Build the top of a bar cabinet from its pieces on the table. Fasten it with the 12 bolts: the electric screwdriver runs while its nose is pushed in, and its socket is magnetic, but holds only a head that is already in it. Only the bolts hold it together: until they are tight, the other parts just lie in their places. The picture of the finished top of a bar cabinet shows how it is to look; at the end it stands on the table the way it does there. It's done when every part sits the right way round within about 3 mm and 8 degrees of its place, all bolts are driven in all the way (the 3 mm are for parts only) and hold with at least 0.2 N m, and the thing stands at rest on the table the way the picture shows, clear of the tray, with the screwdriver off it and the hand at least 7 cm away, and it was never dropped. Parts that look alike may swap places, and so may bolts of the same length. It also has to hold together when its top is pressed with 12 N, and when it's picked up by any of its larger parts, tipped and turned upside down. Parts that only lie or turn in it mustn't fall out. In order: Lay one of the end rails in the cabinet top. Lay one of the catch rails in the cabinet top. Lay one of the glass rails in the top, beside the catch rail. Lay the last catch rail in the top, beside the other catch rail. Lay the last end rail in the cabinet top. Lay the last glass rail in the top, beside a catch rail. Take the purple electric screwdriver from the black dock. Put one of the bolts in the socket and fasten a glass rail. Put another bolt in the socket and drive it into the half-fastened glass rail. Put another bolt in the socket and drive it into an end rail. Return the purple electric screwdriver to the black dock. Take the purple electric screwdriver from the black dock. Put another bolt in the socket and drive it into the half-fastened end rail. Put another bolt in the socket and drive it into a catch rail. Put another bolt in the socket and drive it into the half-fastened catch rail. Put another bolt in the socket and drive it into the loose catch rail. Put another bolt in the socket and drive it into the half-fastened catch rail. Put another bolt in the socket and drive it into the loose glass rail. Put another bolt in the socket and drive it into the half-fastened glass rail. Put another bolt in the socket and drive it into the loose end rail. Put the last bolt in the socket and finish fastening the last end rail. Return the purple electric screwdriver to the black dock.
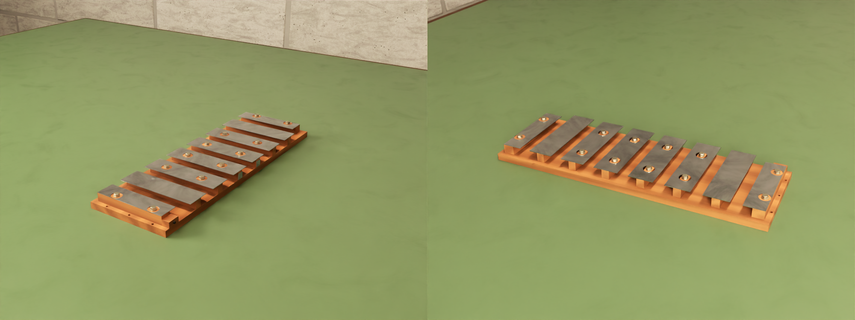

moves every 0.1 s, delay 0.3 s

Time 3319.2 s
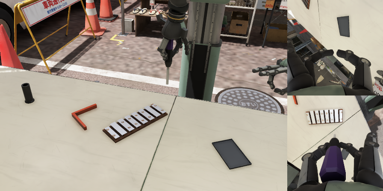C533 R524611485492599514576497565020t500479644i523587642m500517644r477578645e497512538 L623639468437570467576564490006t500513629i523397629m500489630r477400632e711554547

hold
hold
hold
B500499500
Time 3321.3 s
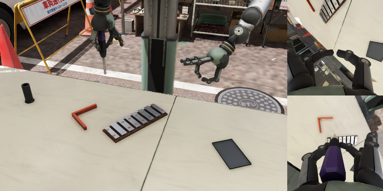C533 R454611507492599514576497565020t500479644i523587642m500517644r477578645e431511559 L553639489437570467577564490006t500513629i523397629m500489630r477400632e645554566

B499440499
B499446500
B499451500
B499458499
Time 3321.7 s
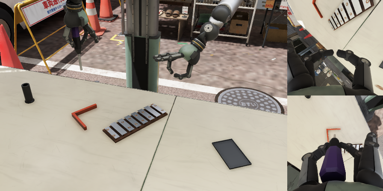C533 R423611517492599514576497565020t500479644i523587642m500517644r477578645e397512569 L523639498437570467576564490006t500513629i523397629m500489630r477400632e611554576

B499465499
B499472500
B500481500
B500489500
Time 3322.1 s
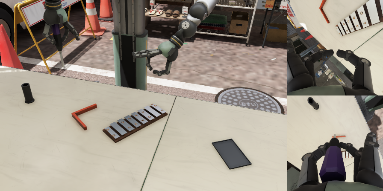C533 R404611522492599514576497565020t500479644i523587642m500517644r477578645e378512575 L504639504437571468577563489006t500513629i523397629m500489630r477400632e592554582

hold
hold
hold
hold
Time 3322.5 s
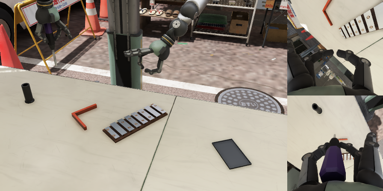C533 R399611524492599514576497565020t500479644i523587642m500517644r477578645e373512577 L499639506437571467577563489006t500513629i523397629m500489630r477400632e587554584

hold
hold
hold
hold
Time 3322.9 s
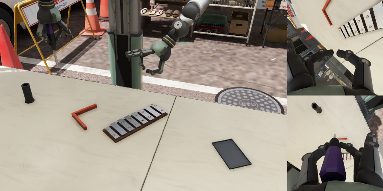C533 R400611524492599514576497565020t500479644i523587642m500517644r477578645e373512577 L500639505437570468576564490006t500513629i523397629m500489630r477400632e587554584

hold
hold
hold
hold
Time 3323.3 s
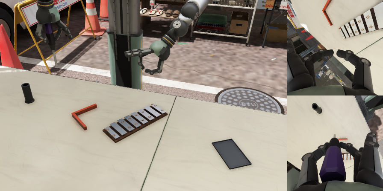C533 R399611524492599514576497565020t500479644i523587642m500517644r477578645e373511577 L499639505437570468576564489006t500513629i523397629m500489630r477400632e587554584

hold
hold
hold
hold
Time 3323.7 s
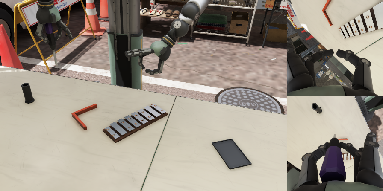C533 R400611524492599514576497565020t500479644i523587642m500517644r477578645e373512577 L499639505437570467576564490006t500513629i523397629m500489630r477400632e587554584

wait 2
R497500503
R492504504
R485510506
R478517509
R471523512
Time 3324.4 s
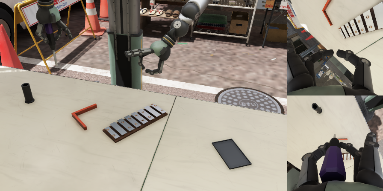C533 R399611524492599514576497565020t500479644i523587642m500517644r477578645e372512577 L499639505437570468576564490006t500513629i523397629m500489630r477400632e587554584

R466529514
R464531513
R464531512500499500500
R464526511e477522507
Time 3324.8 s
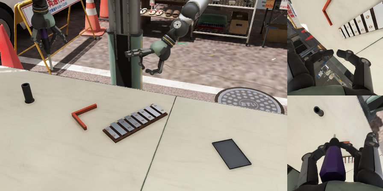C533 R389621527492599514576497565020t500479644i523587642m500517644r477578645e362517579 L499639505437570468576564489006t500513629i523397629m500489630r477400632e587554584

R464520512
R462513513
R463506512e477511514
R465502511
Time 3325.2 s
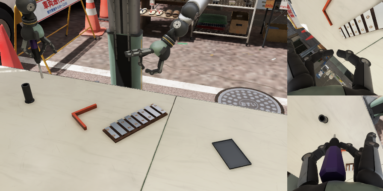C533 R373634532492599514576497565020t500479644i523587642m500517644r477578645e352525582 L499639505437570468576564490006t500513629i523397629m500489630r477400632e587554584

R468501509
R475500507
R485499506
R492498504
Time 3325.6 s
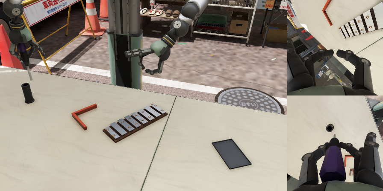C533 R357637536492599514575497566020t500479644i523587642m500517644r477578645e343528588 L499639506437570468576564489006t500513629i523397629m500489630r477400632e587554584

hold
R499498501m500468483
hold
hold
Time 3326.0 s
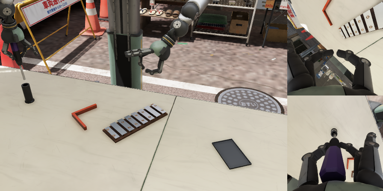C533 R350638537492599514576497565020t500479644i523587642m500517644r477578645e340528590 L499639505437570468576564490006t500513629i523397629m500489630r477400632e587554584

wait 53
Rt500523489
hold
hold
Rt500523490
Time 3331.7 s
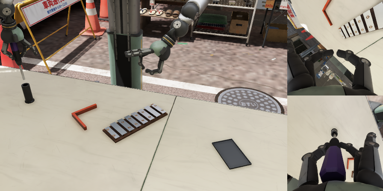C533 R350638537492599514576497565020t500479644i523587642m500517644r477578645e341528590 L499639505437570468576564489006t500513629i523397629m500489630r477400632e587554584

hold
Rm500467482
hold
hold
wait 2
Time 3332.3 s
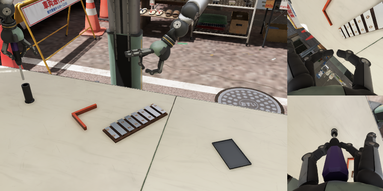C533 R350638537492599514576497565020t500479644i523587642m500517645r477578645e341528590 L499639505437570468576564489006t500513629i523397629m500489630r477400632e587554584

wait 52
Rm500466481
hold
hold
hold
hold
hold
hold
hold
hold
hold
hold
hold
hold
hold
hold
hold
hold
hold
hold
hold
Rt500522491
hold
hold
R499500501
R499501501
R500502501
R500503501
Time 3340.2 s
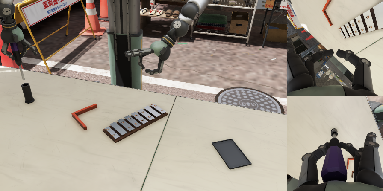C533 R350638537492599514576497565020t500479644i523587642m500517645r477578645e341528590 L499639505437570468576564489006t500513629i523397629m500489630r477400632e587554584

R500504501
R500504502499500500500
R500504501
R500504501e501510497
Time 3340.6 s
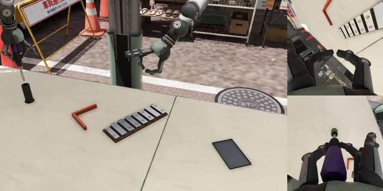C533 R350639537492599514575497566020t500479644i523587642m500517645r477578645e341529589 L499639505437570468576564489006t500513629i523397629m500489630r477400632e587554584

R501505501500500501500
R501505502t500523490
R500504501
R500504502
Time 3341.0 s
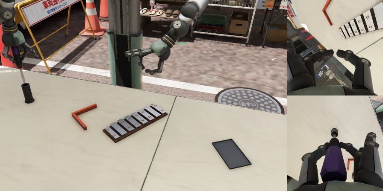C533 R351642537492599513576498565020t500479644i523587642m500517645r477578645e341532589 L499639505437570467576564490006t500513629i523397629m500489630r477400632e587553583

R500505503
R500503503
R499502502
hold
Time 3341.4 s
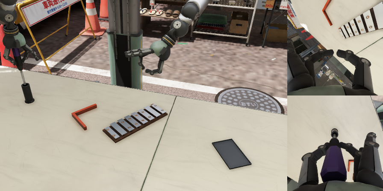C533 R351645537491599513576498566020t500479644i523587642m500517645r477578645e341534588 L499639505437570468576564490006t500513629i523397629m500489630r477400632e587554583

R499500501
R500499501
hold
hold
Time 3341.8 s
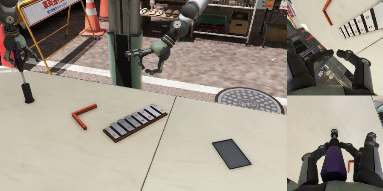C533 R351646537491599513576498565020t500479644i523587642m500517645r477578645e341535588 L499639505437570468576564490006t500513629i523397629m500489630r477400632e587554583

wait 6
R500500501
R500503501
R499509501
R499515500
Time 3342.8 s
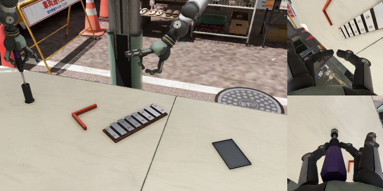C533 R351646537491599513576498565020t500479644i523587642m500517645r477578645e341535588 L499639505437570468576564489006t500513629i523397629m500489630r477400632e587554583

R499520501
R500523502e502524498
R500523503 Le499504499
R500520503e504519498
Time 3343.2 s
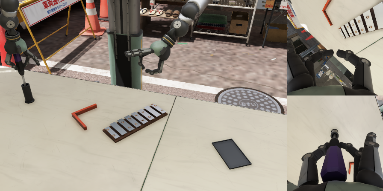C533 R351653537491599514576498565020t500479644i523587642m500517645r477578645e342539587 L499639505437570468576564490006t500513629i523397629m500489630r477400632e587554583

R499514501
R500511503
R500503500
hold
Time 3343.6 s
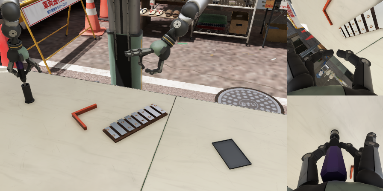C533 R351662537491599513576498565020t500479644i523587642m500517645r477578645e343546587 L499639505437570467576564489006t500513629i523397629m500489630r477400632e587554584

hold
R499498502
hold
hold
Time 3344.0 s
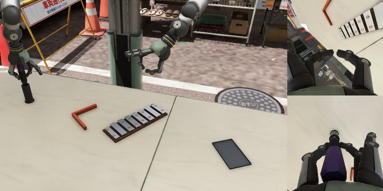C533 R351664537491599513576498566020t500479644i523587642m500517645r477578645e344549586 L499639505437570467576564489006t500513629i523397629m500489630r477400632e587555584

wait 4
R500500501
R500501501
R500502502
R500503501
R500503501
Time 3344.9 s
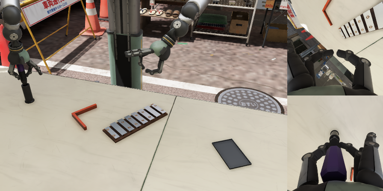C533 R351665537491599513576498566020t500479644i523587642m500517645r477578645e344549586 L499639505437570468576564489006t500513629i523397629m500489630r477400632e587555584

R500503501
R499504501
R499504501
R500502501
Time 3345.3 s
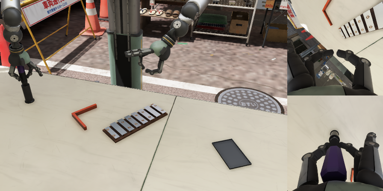C533 R351667537491599513576498565020t500479644i523587642m500517645r477578645e344551586 L499639505437570468576564489006t500513629i523397629m500489630r477400632e587555584

R500501501
R500502501
R500498501
hold
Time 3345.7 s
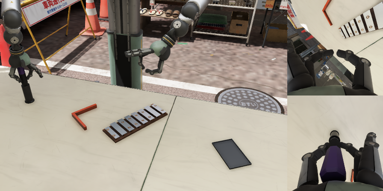C533 R351668537491599513576498565020t500479644i523587642m500517645r477578645e345552586 L499639505437570467576564489006t500513629i523397629m500489630r477400632e587555584

R499499501
hold
hold
hold
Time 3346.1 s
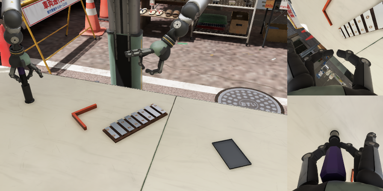C533 R351668537491599513576498565020t500479644i523587642m500517644r477578645e345552586 L499639505437570468576564490006t500513629i523397629m500489630r477400632e587555584

hold
hold
hold
Rt500522491m500468483
Rt500511496i500501499m500484493
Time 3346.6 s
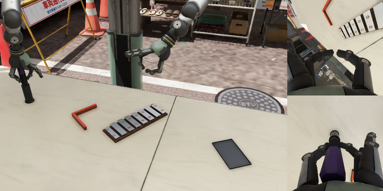C533 R351668537491599513576498565021t500479644i523586642m500518645r477578645e345552586 L499639505437570467576564489006t500513629i523397629m500489630r477400632e587555584

Rt500499500i500501500m500499500
Rm500501500
Ri500501499
Rt500500499
Rt500499500i500499501m500500499
Rt500495500i500501500m500505500r500503499
Rt500489500i500509494m500512501r500513493
R500500502t500487501i500508495m500515502r500518489
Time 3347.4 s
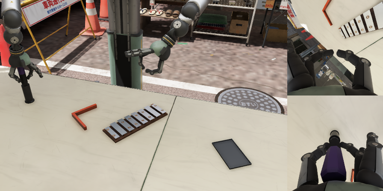C533 R351668537491599513576498565025t500477644i523586641m500519645r477578645e345552586 L499639505437570468576564489006t500513629i523397629m500489630r477400632e587555584

Rt500489500i500512491m500513501r500516489
Rr500512491
Rt500496500i500507494r500508494
Ri500504496
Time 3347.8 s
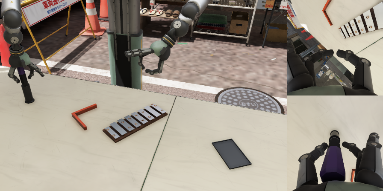C533 R351668537491599513576498565047t500467645i523593637m500532646r477591638e345552586 L499639505437570468576564489006t500513629i523397629m500489630r477400632e587555584

Rr500503498
R499498501i500504496
R499496501i500504496
R500490500i500504496
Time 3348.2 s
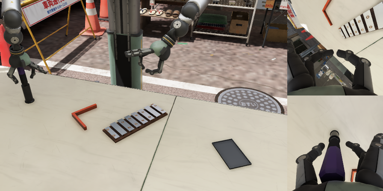C533 R351668537491599513576498565057t500462645i523599632m500537646r477602630e345552586 L499639505437570468576564489006t500513629i523397629m500489630r477400632e587555584

R501483500
R501475499
R501468498
R502463498i500504496
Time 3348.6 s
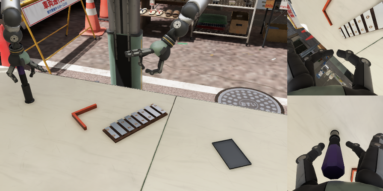C533 R351664537491599513576498566058t500462645i523599633m500537646r477603629e344549586 L499639505437570468576564489006t500513629i523397629m500489630r477400632e587555584

R503461499
R503463499
R502467499i500504496
R501474500
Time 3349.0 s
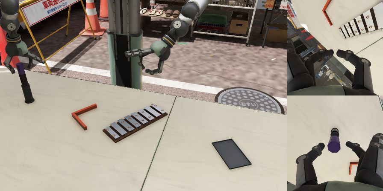C533 R352649535491599513575498566058t500462645i523598633m500537646r477602629e341540588 L499639505437570468576564489006t500513629i523397629m500489630r477400632e587555584

R500482500
R499490501
Ri500506494
R499499502
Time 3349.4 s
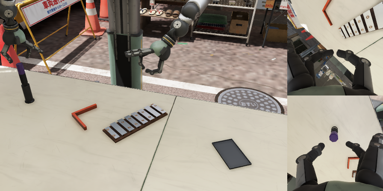C533 R353638535491599513576498565058t500462645i523598633m500537646r477602629e341535589 L499639506437570468576564489006t500513629i523397629m500489630r477400632e587555584

Ri500504496
Ri500504496
hold
Ri500504496
hold
hold
hold
Ri500504496
hold
hold
hold
Ri500504496
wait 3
Ri500504496
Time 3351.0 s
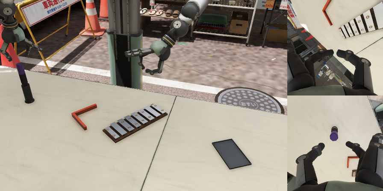C533 R353636534491599513576498565058t500462645i523597634m500537646r477602629e341533589 L499639505437570468576564489006t500513629i523397629m500489630r477400632e587555584

hold
hold
hold
Ri500504496
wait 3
Ri500504497
hold
hold
Ri500504496
hold
Ri500504497
Ri500502498
Ri500503497
hold
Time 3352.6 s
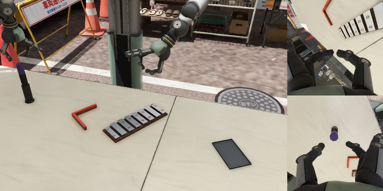C533 R353636534491599513576498565058t500462645i523600632m500537646r477602629e341533589 L499639505437570468576564489006t500513629i523397629m500489630r477400632e587555584

hold
hold
hold
hold
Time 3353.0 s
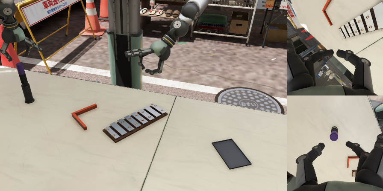C533 R353636534491599513576498565058t500462645i523602629m500537646r477602629e341533589 L499639505437570468576564489006t500513629i523397629m500489630r477400632e587555584

hold
hold
hold
hold
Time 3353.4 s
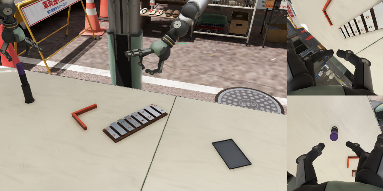C533 R353636534491599513576498565058t500462645i523603629m500537646r477602629e341533589 L499639505437570468576564489006t500513629i523397629m500489630r477400632e587555584

hold
hold
hold
hold
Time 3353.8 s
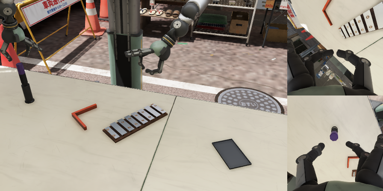C533 R353636534491599513576498565058t500462645i523603629m500537646r477602629e341533589 L499639505437570468576564489006t500513629i523397629m500489630r477400632e587555584

done
